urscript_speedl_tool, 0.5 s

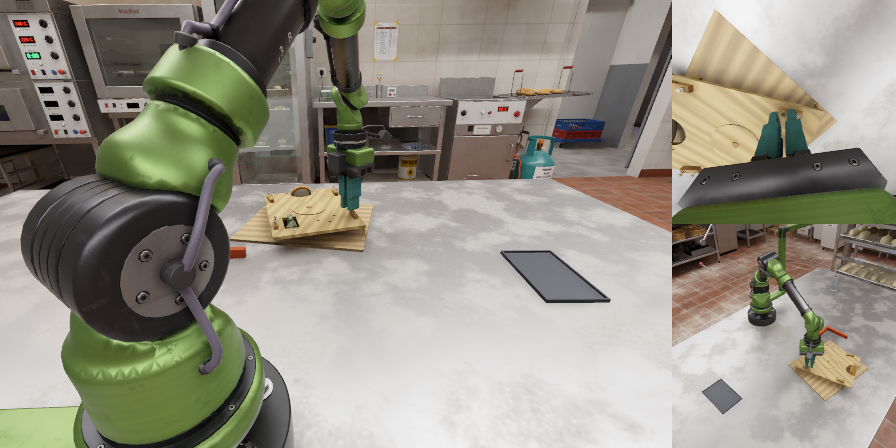R 27 249 637, 1 100 0, 65 0 -76, 11. Camera 314, -1 43 90, 100 1 0

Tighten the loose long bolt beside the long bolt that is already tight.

speedl(in_tool([0.001, 0.000, 0.009, 0.00, 0.00, 0.00]), a=5)
rq_move(225)
